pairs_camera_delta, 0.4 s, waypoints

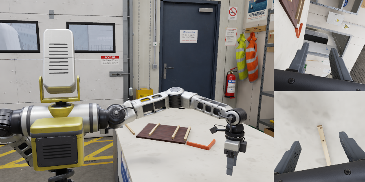R 375 302 869, 0 98 18, 55 -15 83, 74. L -94 182 1278, 98 -3 20, 0 -99 -17, 40. Base. Camera 1301, 0 -98 -17

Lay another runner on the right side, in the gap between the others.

R: position x=+16 y=+14 z=-7 rotation rx=+0.0 ry=-0.2 rz=-0.1 | L: position x=+0 y=+0 z=+1 rotation rx=+0.5 ry=+0.0 rz=+0.0 | base forward=+0 left=+0 turn_left=+0.0
